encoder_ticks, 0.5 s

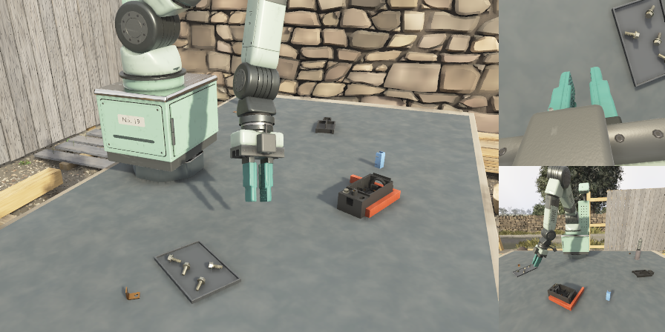R joints -1 48 -22 132 26 -18 1, 364 -238 96, 20 -45 -87, -65 -73 23, 22. Camera 638 -919 476, -36 84 -40, 92 39 -1
2035,2593,1796,3554,2340,1846,2063,22

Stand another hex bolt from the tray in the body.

2117,2693,1812,3582,2440,1616,2242,22
